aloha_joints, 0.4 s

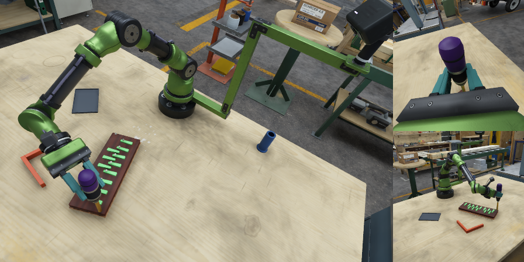R joints 14 47 6 79 40 89 31, 536 108 922, 14 90 -41, 99 -15 0, 37. Camera 654 378 1460, -62 -24 -74, -53 83 18
[0.239, 0.820, 0.100, 1.370, 0.693, 1.561, 0.546, 0.39]

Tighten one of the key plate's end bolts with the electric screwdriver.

[0.239, 0.824, 0.101, 1.373, 0.696, 1.554, 0.540, 0.00]
